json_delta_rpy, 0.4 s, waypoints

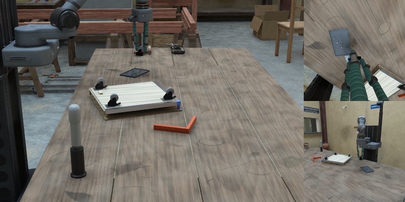R 559 232 149, -1 1 -100, 100 10 -1, 37. Base. Camera 569 -2021 649, 2 94 -33, 100 -2 -1

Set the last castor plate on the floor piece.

{"arm": {"position": {"x": 21.1, "y": -158.5, "z": 4.7}, "rotation": {"roll": 0.0, "pitch": 0.0, "yaw": 27.4}, "grip": 0.23}}
